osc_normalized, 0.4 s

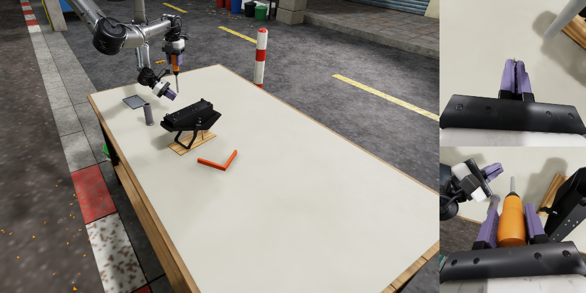R 360 49 303, 0 0 -100, 100 9 0, 37. L 314 67 99, 79 22 -57, 26 -97 0, 2. Base. Camera 1166 -1004 788, -37 70 -61, 88 47 0

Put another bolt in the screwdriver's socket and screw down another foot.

[0.003, 0.003, 0.000, -0.001, 0.001, 0.269, 1.00, 0.098, -0.072, -0.007, -0.028, 0.092, -0.001, 1.00, 0.000, 0.000, 0.000]
